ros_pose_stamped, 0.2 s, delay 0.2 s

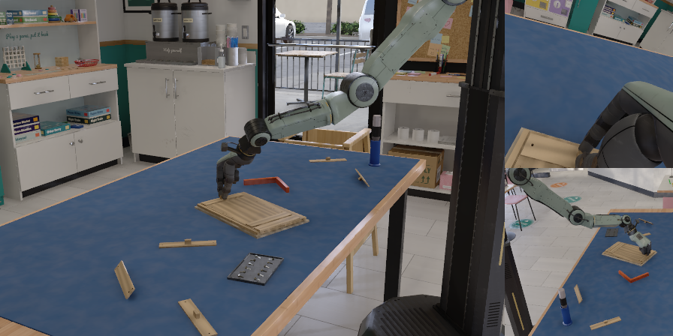R 765 -117 37, 20 6 -98, 24 -97 -1, 0, tips 19 46 148, 23 63 150, 8 54 75, -14 52 67. Base. Camera 1036 1624 637, -20 -94 -28, -98 21 -1
pose: {position: {x: 0.7649, y: -0.1171, z: 0.0372}, orientation: {x: -0.987, y: -0.120, z: -0.104, w: 0.019}}
gripper: {position: 0.0000}
thumb: {thumb_x: 0.0192, thumb_y: 0.0455, thumb_z: 0.1482}
index: {index_x: 0.0225, index_y: 0.0635, index_z: 0.1496}
middle: {middle_x: 0.0079, middle_y: 0.0544, middle_z: 0.0755}
ring: {ring_x: -0.0136, ring_y: 0.0519, ring_z: 0.0672}
base: {forward: 0.0000, left: 0.0000, turn_left: 0.000}

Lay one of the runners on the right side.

pose: {position: {x: 0.7648, y: -0.1172, z: 0.0365}, orientation: {x: -0.987, y: -0.120, z: -0.104, w: 0.019}}
gripper: {position: 0.0062}
thumb: {thumb_x: 0.0193, thumb_y: 0.0364, thumb_z: 0.1480}
index: {index_x: 0.0215, index_y: 0.0713, index_z: 0.1496}
middle: {middle_x: 0.0079, middle_y: 0.0534, middle_z: 0.0815}
ring: {ring_x: -0.0136, ring_y: 0.0509, ring_z: 0.0733}
